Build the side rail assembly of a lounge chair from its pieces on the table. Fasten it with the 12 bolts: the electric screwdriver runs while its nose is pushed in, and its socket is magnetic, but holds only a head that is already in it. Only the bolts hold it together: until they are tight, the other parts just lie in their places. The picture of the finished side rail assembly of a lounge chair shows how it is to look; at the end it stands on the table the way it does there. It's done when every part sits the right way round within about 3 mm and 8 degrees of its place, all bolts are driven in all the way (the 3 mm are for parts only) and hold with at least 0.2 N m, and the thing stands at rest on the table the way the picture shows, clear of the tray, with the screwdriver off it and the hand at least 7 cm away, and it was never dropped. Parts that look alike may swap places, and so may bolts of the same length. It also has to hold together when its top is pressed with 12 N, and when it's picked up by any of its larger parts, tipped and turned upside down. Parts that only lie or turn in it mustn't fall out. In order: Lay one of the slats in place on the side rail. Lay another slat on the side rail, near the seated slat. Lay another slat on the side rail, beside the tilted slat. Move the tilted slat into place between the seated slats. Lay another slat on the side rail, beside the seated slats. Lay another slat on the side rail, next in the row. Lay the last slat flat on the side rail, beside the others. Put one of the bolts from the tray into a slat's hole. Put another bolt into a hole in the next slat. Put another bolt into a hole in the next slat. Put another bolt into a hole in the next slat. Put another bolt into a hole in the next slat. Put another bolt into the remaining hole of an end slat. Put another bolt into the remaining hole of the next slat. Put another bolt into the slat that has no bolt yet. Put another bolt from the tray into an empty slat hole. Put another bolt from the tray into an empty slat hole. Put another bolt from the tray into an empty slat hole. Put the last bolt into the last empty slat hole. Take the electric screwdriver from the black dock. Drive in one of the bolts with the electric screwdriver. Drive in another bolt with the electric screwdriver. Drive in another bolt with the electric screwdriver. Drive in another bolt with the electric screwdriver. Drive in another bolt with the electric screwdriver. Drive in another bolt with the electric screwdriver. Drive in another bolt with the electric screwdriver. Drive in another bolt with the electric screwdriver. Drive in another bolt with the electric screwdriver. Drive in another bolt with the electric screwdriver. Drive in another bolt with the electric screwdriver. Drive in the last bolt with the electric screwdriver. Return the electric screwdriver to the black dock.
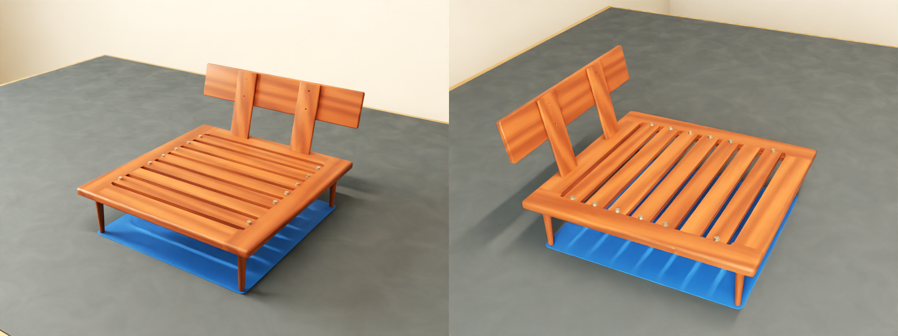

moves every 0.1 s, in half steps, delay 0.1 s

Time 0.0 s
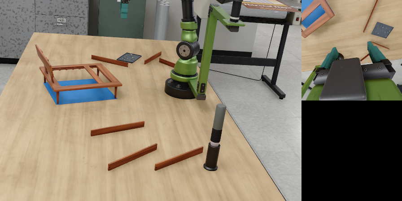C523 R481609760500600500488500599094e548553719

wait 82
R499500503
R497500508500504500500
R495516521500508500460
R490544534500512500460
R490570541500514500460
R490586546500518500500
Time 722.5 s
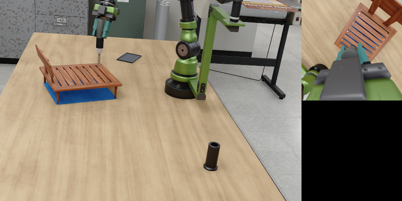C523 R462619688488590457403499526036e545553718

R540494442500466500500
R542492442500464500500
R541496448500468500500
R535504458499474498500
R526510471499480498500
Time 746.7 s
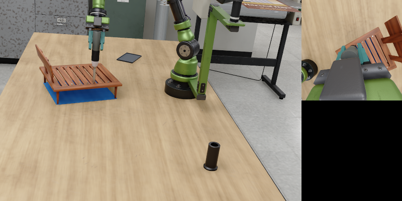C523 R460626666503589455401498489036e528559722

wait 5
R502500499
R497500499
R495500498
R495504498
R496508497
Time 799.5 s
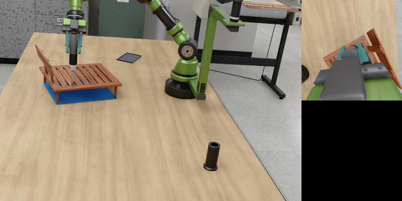C523 R439628656504590456401499489036e506573716

hold
hold
hold
hold
hold
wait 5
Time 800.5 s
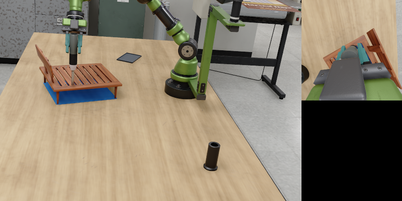C523 R439628656504590456401499489036e506573716

hold
hold
hold
hold
hold
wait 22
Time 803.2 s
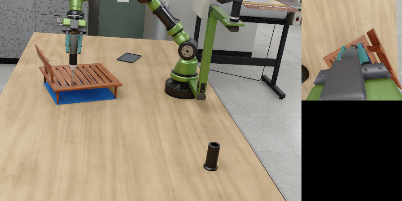C523 R439628656504590456401499489036e506573716

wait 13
R502502499
R502490499
R501476497
R498464496
R484466490
R467482483
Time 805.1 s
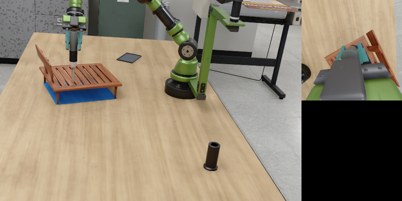C523 R438623655505590456401500489036e505574714

R466494481
R472496485
R484496490
hold
hold
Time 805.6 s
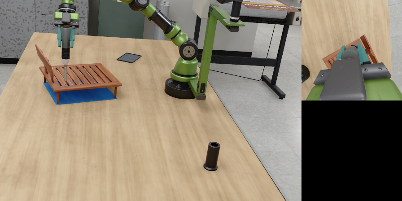C523 R431622652505590456401500489036e499580708

hold
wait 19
R500500500
R500506504
R500514509
R499516507
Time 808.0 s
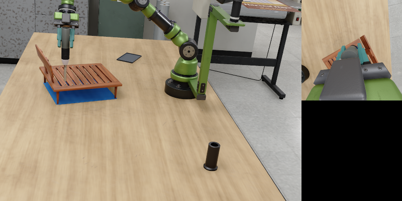C523 R431623652504590456401499489036e499580709

R500516500
R500512500
R500506500
R500504500
R500504500
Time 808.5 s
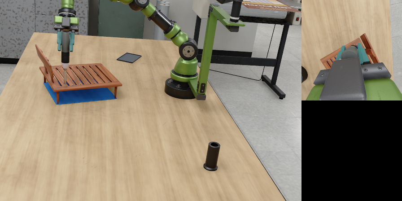C523 R431626653505590456401500489036e499580710

R500506500
R500510500
R501512502
R501512502
R501512502
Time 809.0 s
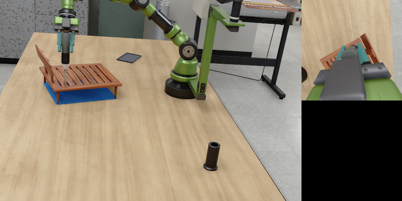C523 R431627653504589455401499489036e500580711

R500512500
hold
hold
hold
hold
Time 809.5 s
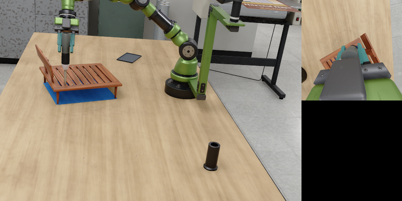C523 R431627653504589455401499489036e500580711

hold
R500510500
hold
hold
hold
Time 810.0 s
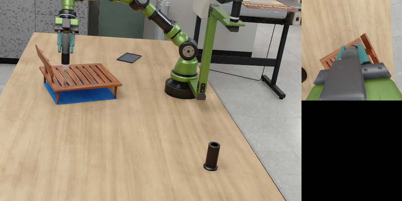C523 R431628653504589455401499489036e500580711

hold
hold
hold
hold
hold
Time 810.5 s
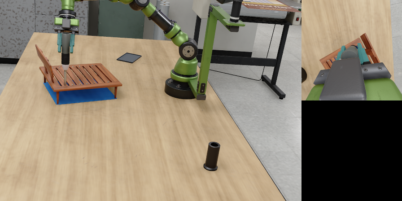C523 R431628653504589455401499489036e500580711

hold
hold
hold
R500510500
R500512500
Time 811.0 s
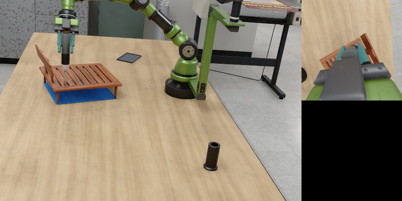C523 R431628653504589455401499489036e500580711

hold
hold
R500510500
hold
R500512500
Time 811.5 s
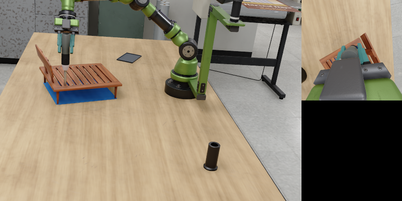C523 R431628653504589455401499489036e499580711

hold
hold
hold
R499510498
hold
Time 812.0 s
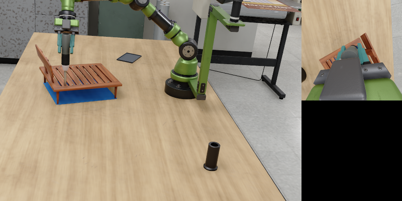C523 R431628653505589456401499488036e499580711

hold
R500512500
hold
hold
hold
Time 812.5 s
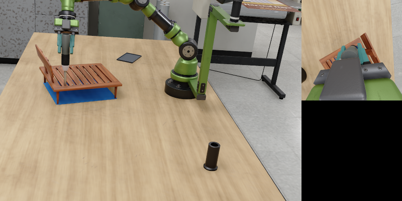C523 R431628653504589456401499489036e499580711

hold
hold
hold
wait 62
R500506500
R500490500
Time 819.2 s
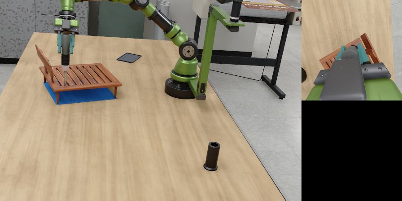C523 R431628653504589455401499489036e499580711

R504474495
R512460492500498500500
R528450481
R550454466500496500500
R570460448500494500500
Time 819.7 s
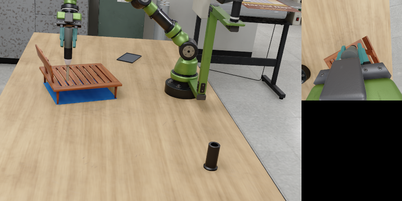C523 R438619648505590456401499487036e503576709

R580470441498494501500
R584480439497494499500e543462501
R590486438499492498500
R590490438499492498500
R589494437497494499500
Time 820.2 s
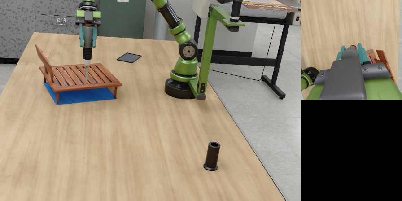C523 R461614632508589455402499481036e515565708

R585496439498494501500
R585494441500492500500
R587494442499492498500
R588496444497492499500
R588498444498492501500
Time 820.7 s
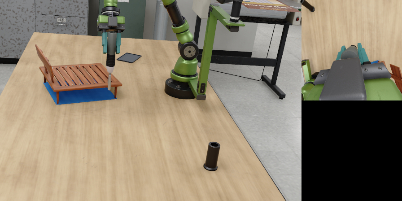C523 R484613615511588454403499474036e525560704

R586496440497494499500
R584496439499494498500
R582498440500492500500
R584500439498492501500
R586502436497492499500
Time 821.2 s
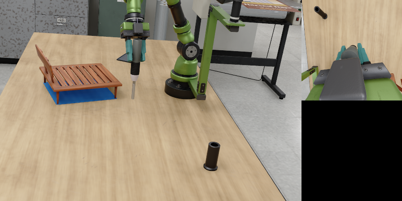C523 R508613598514588455405499468036e529559697

R588502435497492499500
R586500436497494499500
R585498439497494499500
R585496439497492499500
R584498437497492499500
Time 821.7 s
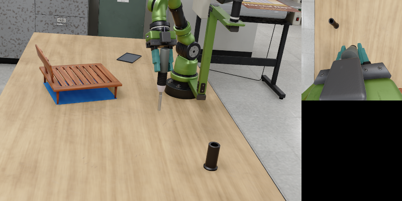C523 R532614581518587454408499461036e531562684

R585504434499494498500
R587508433500494500500
R590508434498494501500
R592508438497494499500
R588510439497494499500
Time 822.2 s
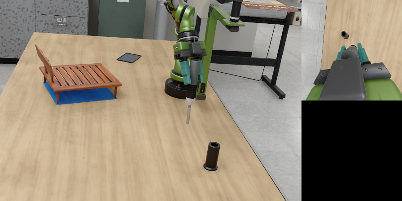C523 R556616563521587455410499456036e537570666

R577514448497494499500e524544441
R563516457497494499500e512546449
R546514467
R532512479e510526475
R517508489
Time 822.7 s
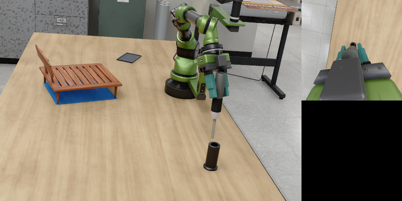C523 R572620552523586455412499453036e543581654

hold
hold
R498496501500498500500
hold
R500498500
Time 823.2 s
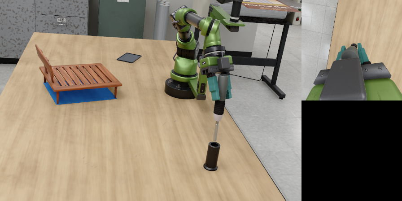C523 R573621552523586455412499452036e543582653

hold
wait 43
R502508499
R505522497e490512494
R504540495503500501500e486524485
R503554492505500502500e487534480
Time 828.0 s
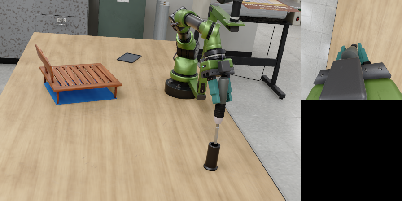C523 R574626551523587456412499452036e541584652

R503562492506500504500e490540476
R504562494506500504500
R503554496505500502500
R504540498
R502528499
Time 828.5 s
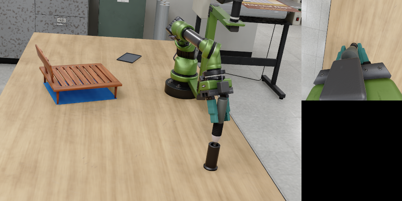C523 R574641549521589460412499452036e540592647

R500520500
R500514500
R499510498
R502506499
R502502499500500500500
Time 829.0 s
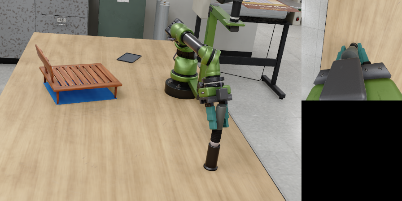C523 R574645549521589460412499452036e539593647

hold
hold
R502502499
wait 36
R502504499499500498522
hold
hold
hold
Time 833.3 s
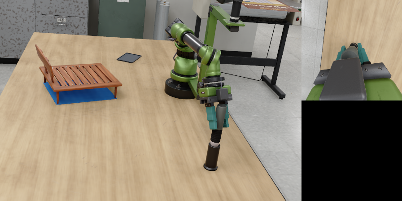C523 R574645549521590460412499452036e539593647

hold
hold
R496498502
R490498512
R486496525
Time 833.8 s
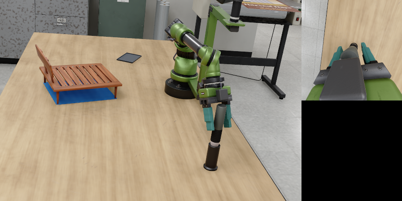C523 R574645550521589460412499452058e538592647

R479496538
R474496547
R474496547
R480494540e469480532
R485496528
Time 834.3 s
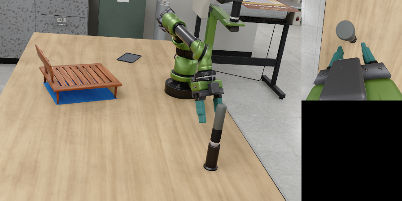C523 R568644561521589460412499452058e528584657

R491498518
R497500508
hold
hold
hold
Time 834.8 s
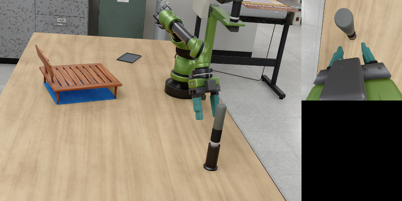C523 R567644564521589460412499452058e527583659

hold
hold
hold
hold
hold
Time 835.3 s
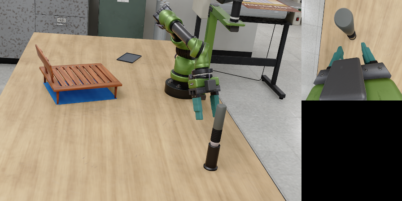C523 R567644564521589460412499452058e527583659

done
